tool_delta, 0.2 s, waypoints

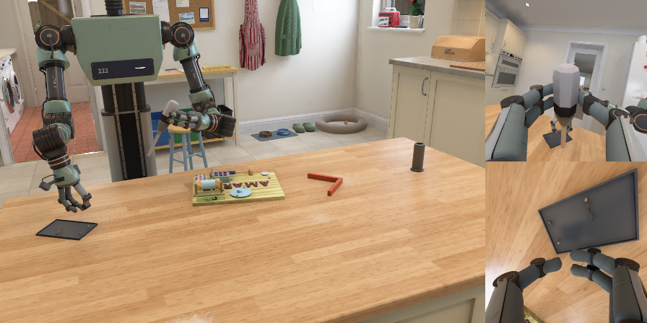R -510 564 1175, 25 97 -4, -83 24 50, 11, tips 0 -14 129, 12 13 131, -12 13 131. L -247 319 1341, -73 -34 -60, -58 -17 80, 27, tips 0 22 144, 12 -22 146, -12 -22 146. Base. Camera 617, -1 34 94, 100 4 0

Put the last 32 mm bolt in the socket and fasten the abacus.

R548518506475506543498t500499500i500501500m500499500 L500500508502502500485t500469485i500525490m500525490 B500499500
